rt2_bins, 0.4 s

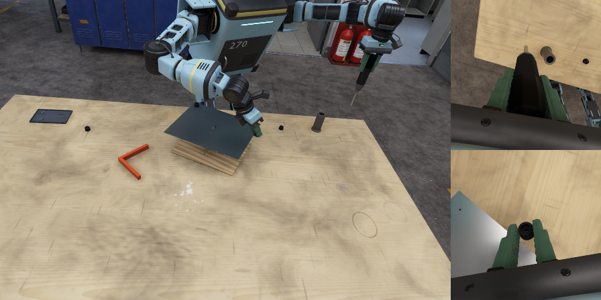R 570 -245 160, 16 47 -87, 99 -4 15, 20. L 590 247 342, -1 0 -100, -42 -91 0, 33. Base. Camera 1249 -860 837, -62 44 -65, 51 86 10

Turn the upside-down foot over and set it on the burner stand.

0 138 76 127 182 140 108 255 128 128 128 128 128 128 255 128 128 128
